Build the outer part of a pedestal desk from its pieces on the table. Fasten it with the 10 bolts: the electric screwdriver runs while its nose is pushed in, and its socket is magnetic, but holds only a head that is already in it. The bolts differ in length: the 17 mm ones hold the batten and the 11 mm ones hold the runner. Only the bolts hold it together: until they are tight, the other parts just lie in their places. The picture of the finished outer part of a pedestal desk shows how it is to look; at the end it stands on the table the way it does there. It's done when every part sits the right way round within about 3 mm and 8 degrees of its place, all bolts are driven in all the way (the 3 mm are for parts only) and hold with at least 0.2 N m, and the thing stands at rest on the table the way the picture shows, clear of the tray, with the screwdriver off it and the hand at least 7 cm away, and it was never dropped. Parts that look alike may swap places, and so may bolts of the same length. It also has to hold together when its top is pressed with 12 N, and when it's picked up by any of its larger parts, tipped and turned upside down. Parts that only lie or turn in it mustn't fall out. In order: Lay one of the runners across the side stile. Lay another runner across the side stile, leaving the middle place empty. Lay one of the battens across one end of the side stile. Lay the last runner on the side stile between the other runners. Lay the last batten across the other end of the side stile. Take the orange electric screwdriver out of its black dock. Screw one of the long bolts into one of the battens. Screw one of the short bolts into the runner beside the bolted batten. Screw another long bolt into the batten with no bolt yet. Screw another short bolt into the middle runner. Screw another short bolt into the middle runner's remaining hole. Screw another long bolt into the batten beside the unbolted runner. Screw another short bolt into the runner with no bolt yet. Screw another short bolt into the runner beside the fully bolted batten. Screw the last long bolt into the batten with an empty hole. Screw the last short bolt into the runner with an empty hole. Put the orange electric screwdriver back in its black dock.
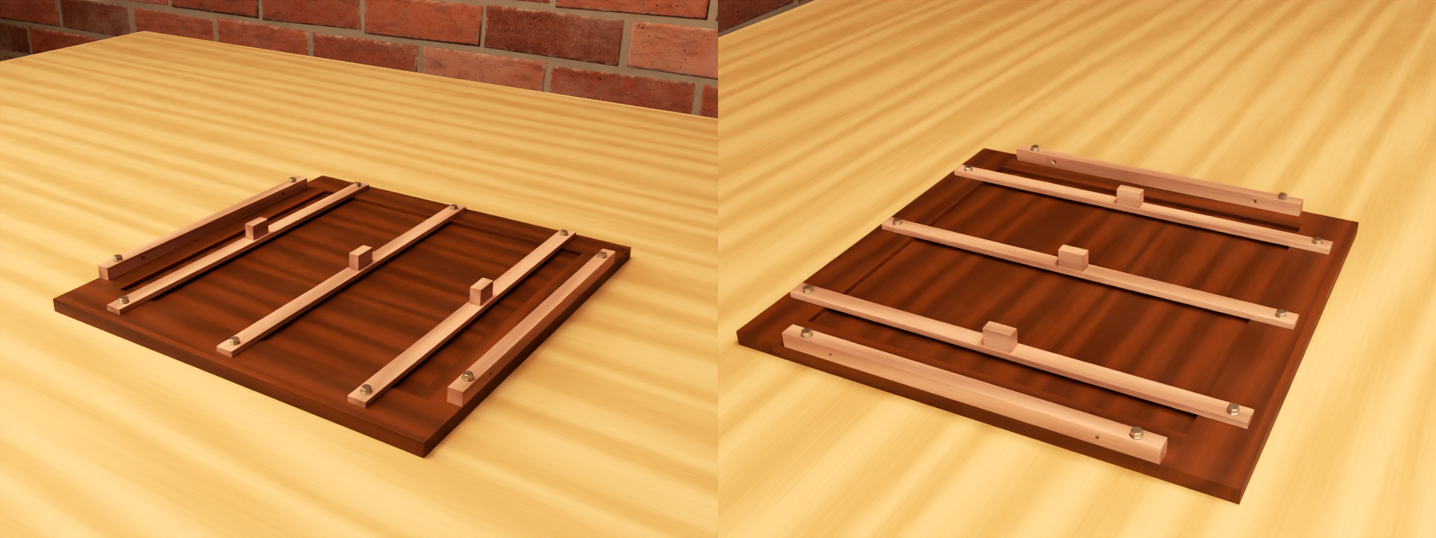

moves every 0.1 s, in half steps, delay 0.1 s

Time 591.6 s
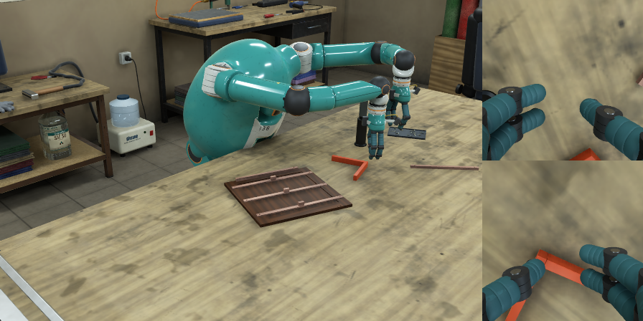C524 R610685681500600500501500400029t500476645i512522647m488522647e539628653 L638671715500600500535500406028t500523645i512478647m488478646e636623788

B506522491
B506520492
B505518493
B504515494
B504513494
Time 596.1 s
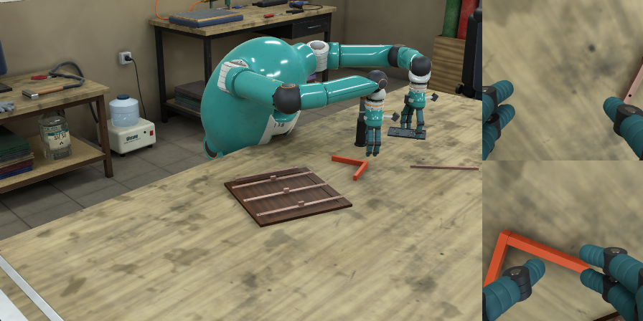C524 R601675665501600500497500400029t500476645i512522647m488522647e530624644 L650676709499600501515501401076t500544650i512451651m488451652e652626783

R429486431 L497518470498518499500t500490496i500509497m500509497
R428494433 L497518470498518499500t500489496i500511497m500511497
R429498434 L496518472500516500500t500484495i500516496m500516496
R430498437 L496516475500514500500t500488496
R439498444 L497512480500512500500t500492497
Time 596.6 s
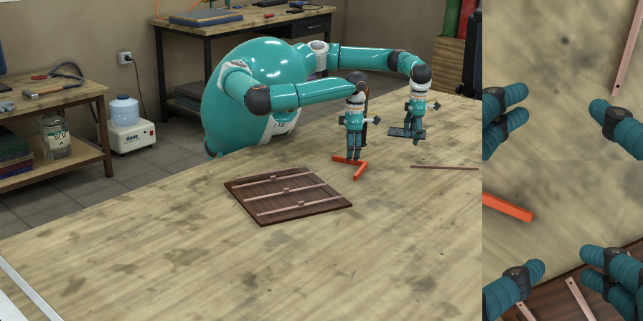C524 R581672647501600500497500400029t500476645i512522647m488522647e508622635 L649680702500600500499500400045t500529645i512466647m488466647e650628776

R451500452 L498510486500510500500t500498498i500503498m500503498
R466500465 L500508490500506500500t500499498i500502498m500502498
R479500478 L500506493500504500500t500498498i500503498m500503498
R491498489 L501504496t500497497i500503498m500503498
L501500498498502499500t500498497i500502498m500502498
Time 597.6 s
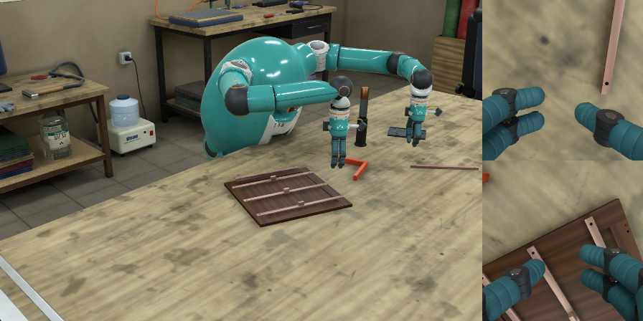C524 R569672635500600500497500400029t500476645i512522647m488522647e495621633 L649683697500600500490500401023t500518637i512478640m488478640e649630772

hold
Lt500500499
Li500500499m500500499
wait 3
Lt500501499
Li500500499m500500499
hold
Lt500500499i500500498m500500498
hold
Lt500500498i500500498m500500498
Lt500494492i500511487m500511487
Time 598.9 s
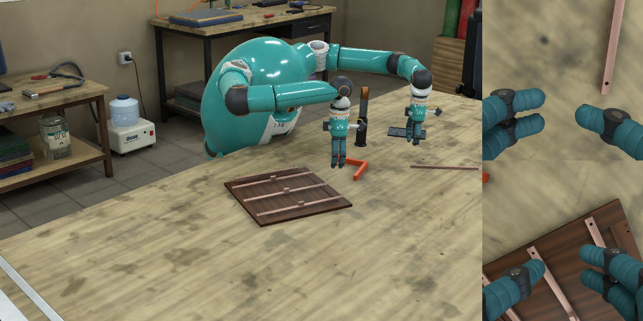C524 R569672635500600500497500400029t500476645i512522647m488522647e495621633 L649683697500600500490500401023t500518634i512478637m488478637e649630772

Lt500498496i500507493m500507493
Lt500504498i500499496m500499496
Lt500506501
Li500495501m500495501
hold
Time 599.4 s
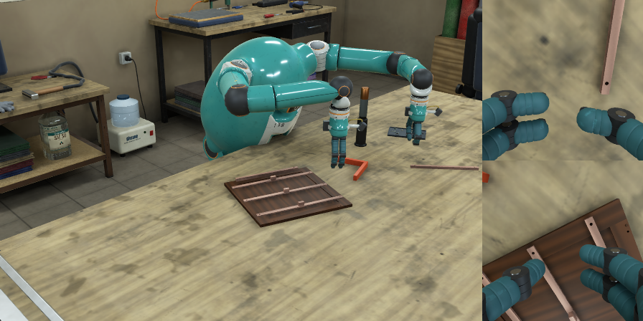C524 R569672635500600500497500400029t500476645i512522647m488522647e495621633 L649683697500600500490500401022t500520630i512481630m488481630e649630772

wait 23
L501502498
L507504493
L515510483
L524518473
L533526465
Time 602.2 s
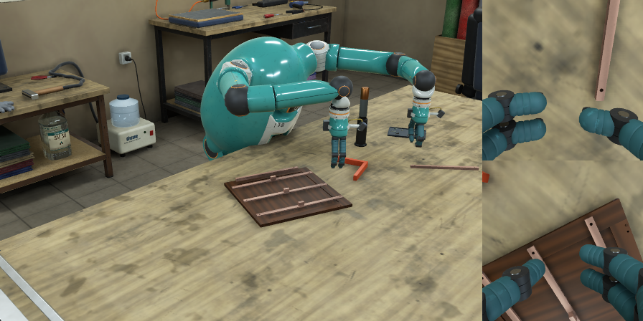C524 R569672635500600500497500400029t500476645i512522647m488523647e495621633 L651685695500600500490500401024t500521630i512480630m488480631e649630770

L543530457
L548532454
L545534458
L536534467
L521538481
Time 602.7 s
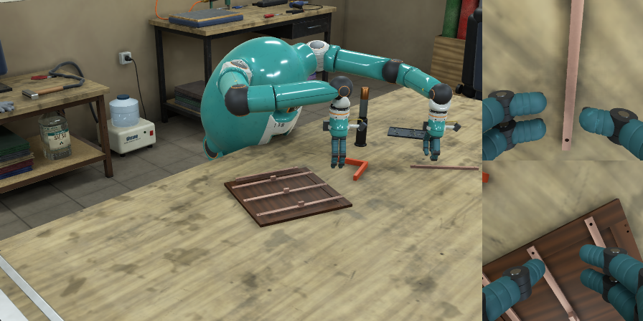C524 R569672635500600500497500400029t500476645i512522647m488523647e495621633 L662693684499600501490501401024t500521630i512480630m488480631e642634756

L507536493
L503530500
L501518498
L501514498
L501512498
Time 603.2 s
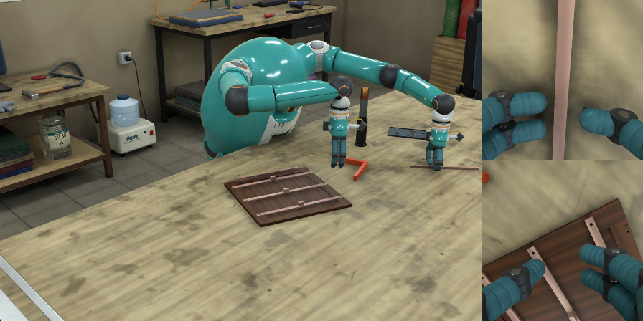C524 R569672635500600500497500400029t500476645i512522647m488522647e495621633 L664701682500600500490500401024t500521630i512480630m488480631e639637752

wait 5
Lt500495500i500505500m500505500
hold
hold
L500502500t500499500i500500499m500501500
Lt500498499i500501499m500501499
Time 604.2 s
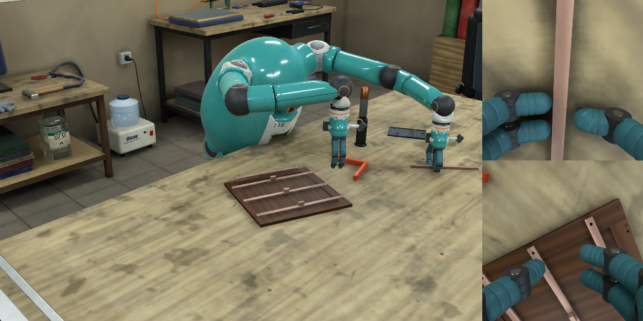C524 R569672635500600500497500400029t500476645i512522647m488522647e495621633 L665702682500600500490500401014t500516629i512485630m488485630e638638751

L500504500t500496498i500503499m500503499
hold
Lm500503499
Lt500497499i500502499m500503499
L498500499i500502500
L498502499m500502500
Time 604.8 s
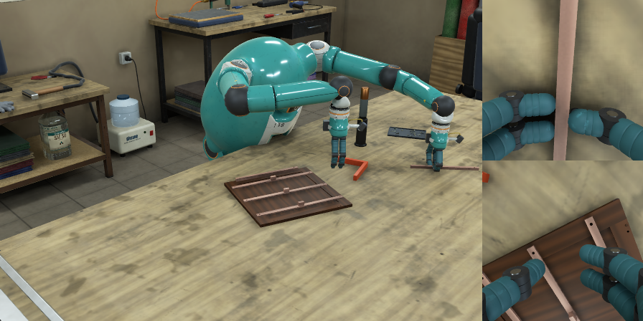C524 R569672635500600500497500400029t500476645i512522647m488522647e495621633 L665702682500600500490500401008t500512627i512487629m488487629e638638751

Lt500498500i500503500m500502500
hold
Lt500497500m500503500
Lt500497499
hold
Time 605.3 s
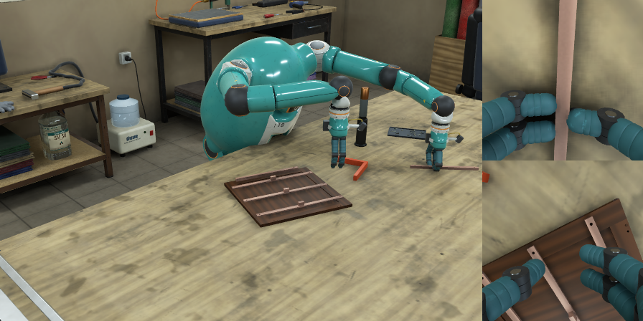C524 R569672635500600500497500400029t500476645i512522647m488522647e495621633 L664702682500600500490500401006t500511628i512488629m488488629e638638751

Lt500497499i500503499m500503499
hold
hold
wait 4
L502496501
L500486503
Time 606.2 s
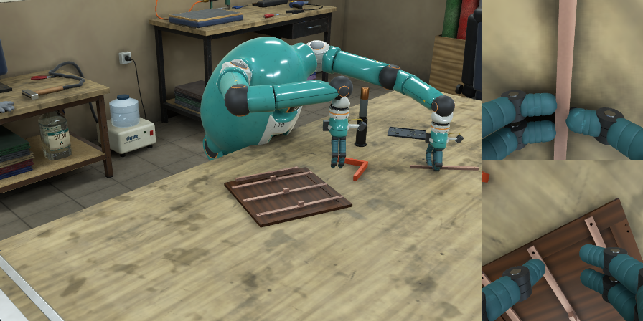C524 R569672635500600500497500400029t500476645i512522647m488523647e495621633 L664702682500600500490500401006t500511628i512488629m488488629e638638751

L500466500
L501448498t500496498
L498428499i500504499
L497416500m500504499
L497408500
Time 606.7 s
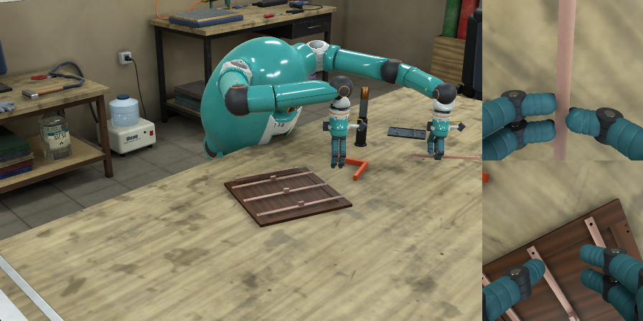C524 R569672635500600500497500400029t500476645i512522647m488523647e495621633 L664691682500600500490500401005t500511628i512488630m488488630e640633752

L498408499
L500408497
L503410500
L503408502
L502408504
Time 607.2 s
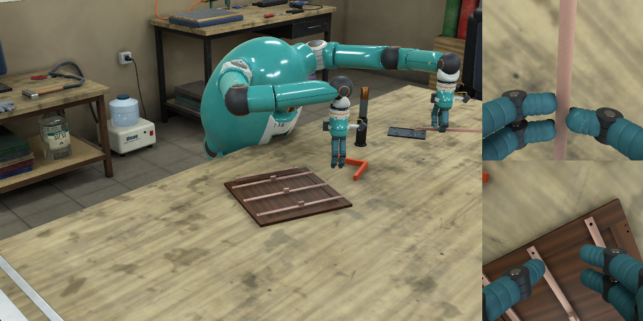C524 R569672635500600500497500400029t500476645i512522647m488522647e495621633 L664664682500600500490500401005t500511628i512489630m488489630e639620751

L500410500
L500414497
L500426497
L498442496
L500458497
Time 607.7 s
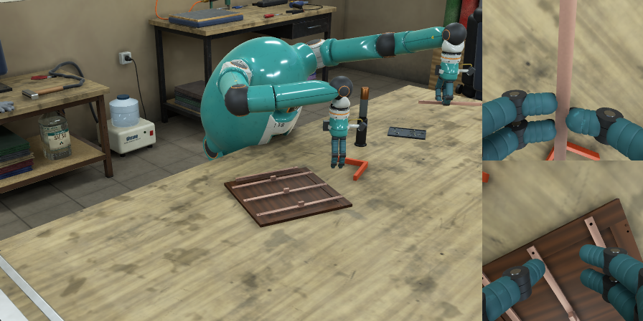C524 R569672635500600500497500400029t500476645i512522647m488522647e495621633 L664641682499600500490500401005t500511628i512489630m488489630e631606745

L501470498
L500484500
hold
Lm500504498
hold
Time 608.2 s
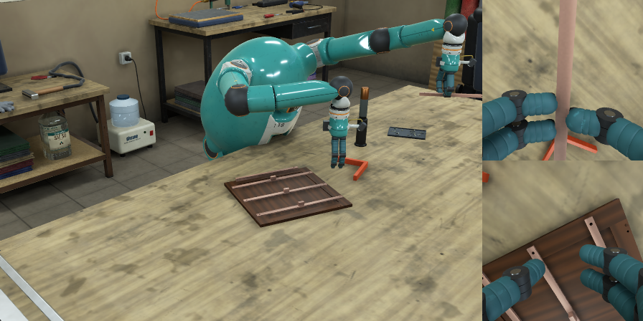C524 R569672635500600500497500400029t500476645i512522647m488523647e495621633 L664635681500600500490500401005t500511628i512489630m488489630e623600739

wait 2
B500499500
Li500504498 B500496500
B499493500
B498490500
B498487500
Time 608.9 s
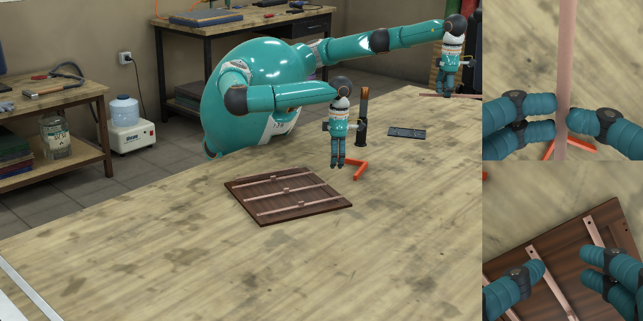C524 R568672634500600500497500400029t500476645i512522647m488523647e493621632 L663636680500600500490500401005t500511628i512489630m488489630e622601738

B498485499
B498482499
B498479500
B497476500
B496474499
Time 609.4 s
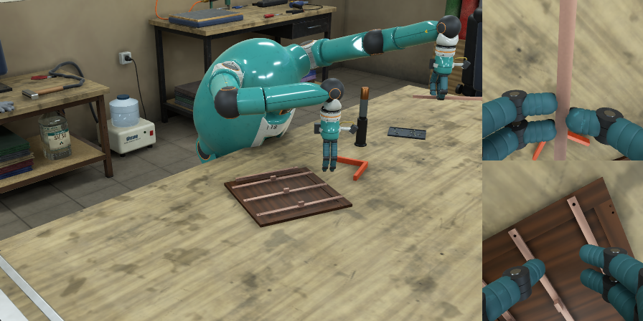C524 R560672629500600500496500400029t500476645i512522647m488522647e486621627 L656636675500600500490500401005t500511628i512489630m488489630e615601732

B496472499
B496470499
B496468499
B496467499
Lt500497499 B496465500
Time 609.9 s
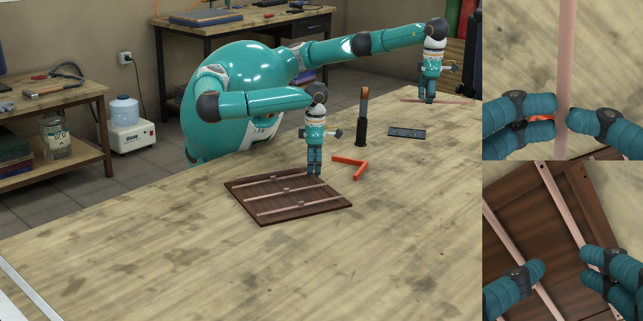C524 R547672619500600500496500400029t500476645i512522647m488522647e473621617 L643636665500600500489500401005t500511628i512489630m488489630e602601722

B495464500
B495463499
Lt500496498 B495462499
B495461499
B495461499
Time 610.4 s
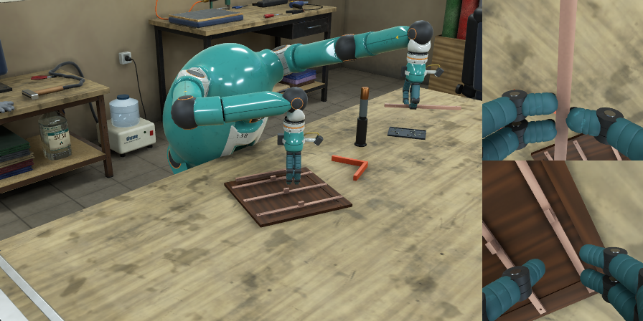C524 R531672607500600500496500400029t500476645i512522647m488522647e456621605 L626636652500600500489500401005t500511629i512489630m488489630e586601710

B495460499
B495461499
B495462499
L502500501 B495462499
B495462499
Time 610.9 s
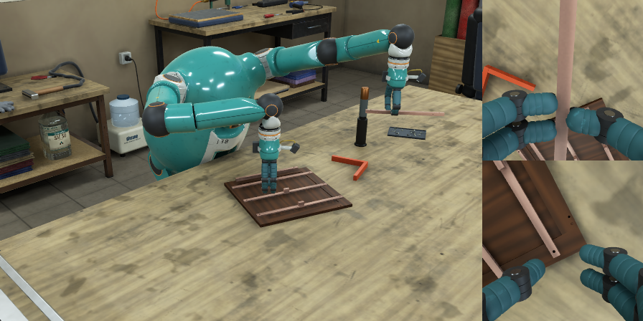C524 R513672593500600500495500400029t500476645i512522647m488523647e439621592 L609636638500600500489500401005t500511629i512489630m488489630e568601696

B495464499
B495465500
B496467500
B496468499
B496470499
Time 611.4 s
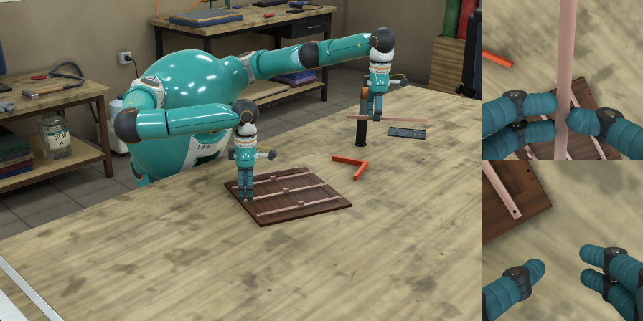C524 R497672581500600500495500400029t500476645i512522647m488522647e422621580 L593635626500600500489500401005t500511629i512489630m488489630e552601684

B497472499
B497475499
B497477500
B497479500
B498482500
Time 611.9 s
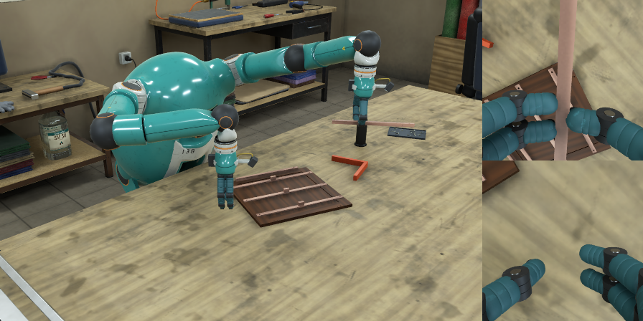C524 R484672572500600500495500400029t500476645i512522647m488523647e410621571 L580636617500600500488500401005t500511629i512489630m488489630e540601675

B498485499
B498488499
B499491500
B499494500
B499497500
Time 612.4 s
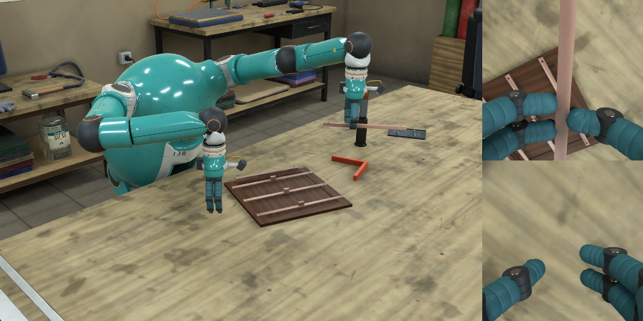C524 R478672567500600500495500400029t500476645i512522647m488523647e403621567 L574635612500600500488500401005t500511629i512489630m488489630e534601670

hold
hold
hold
hold
hold
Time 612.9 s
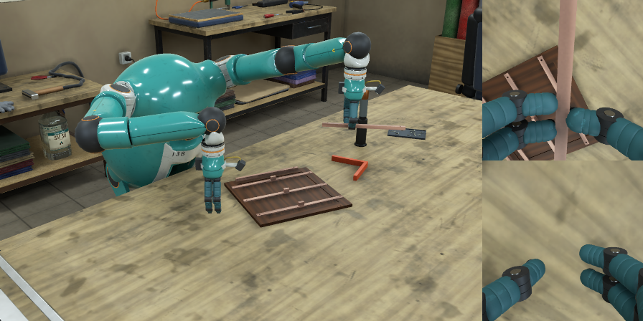C524 R477672567500600500495500400029t500476645i512522647m488523647e403621567 L573636611500600500488500401005t500511629i512489630m488489630e533601670

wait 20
L498502499
L492506497500498500500
L486514495500494500500
L471528489500490500500
L457542484500486500500
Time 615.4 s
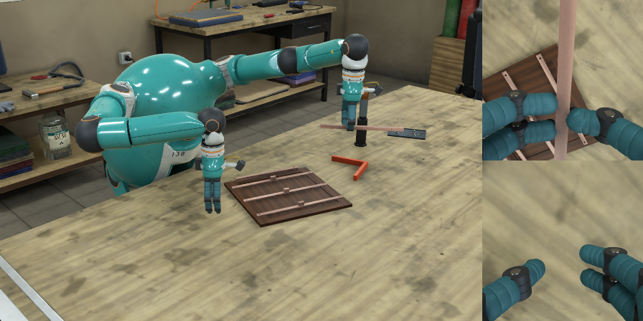C524 R477672567500600500495500400029t500476645i512522647m488522647e403621566 L572637611500600500490500400005t500511629i512489630m488489630e537602672

L445556480500482500500
L440568477499478502500
L439578478499478502500
L440582481499478502500
L441582479500476500500
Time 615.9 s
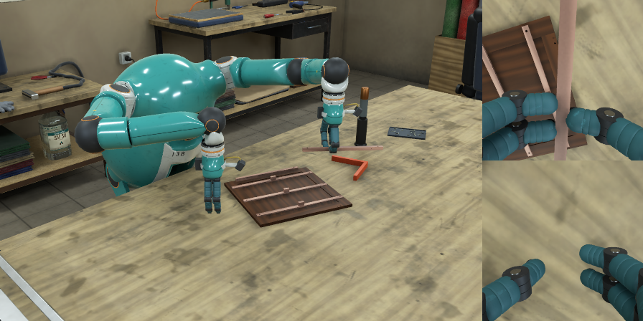C524 R477672567500600500495500400029t500476645i512522647m488523647e403621566 L557653605500600500507500400005t500511629i512489630m488489630e544613677

L444582479502476501500
L450582481500478503500
L457578484499480502500
L462576485500482500500
L466572485500484500500
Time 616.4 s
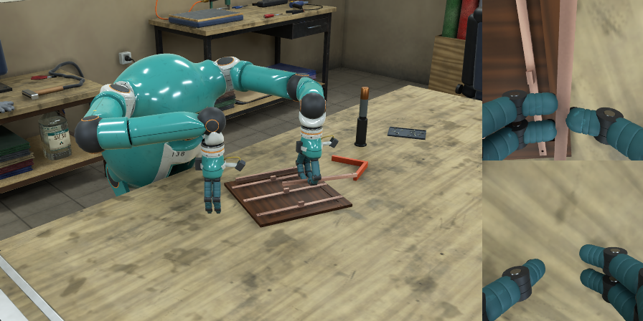C524 R477672567500600500495500400029t500476645i512522647m488522647e403621566 L543676600500600501528501404005t500511629i512489630m488489630e544626675

L474564488500488500500
L481554491500492500500
L492542497
L498526499
L500512500
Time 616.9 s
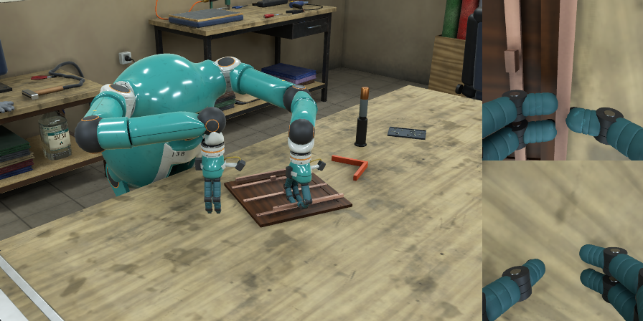C524 R477672567500600500495500400029t500476645i512522647m488523647e403621567 L536692598500600501538501407005t500511629i512489630m488489630e541634672

hold
hold
hold
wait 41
Lm500503499
hold
